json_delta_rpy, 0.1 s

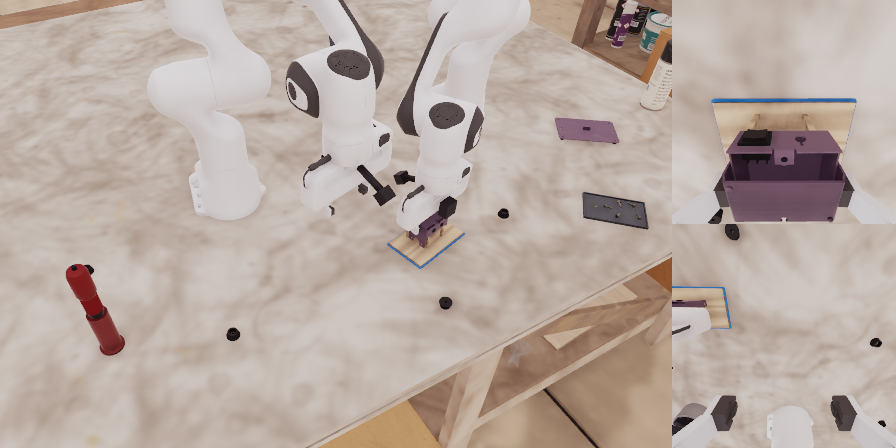R 425 -236 1001, 0 0 -100, 26 -97 0, 79. L 409 -7 827, 0 0 -100, -24 97 0, 75. Camera 1107 -635 1705, -63 34 -70, 48 88 0

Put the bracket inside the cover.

{"left": {"position": {"x": 0.1, "y": -0.2, "z": -1.9}, "grip": 0.82}}
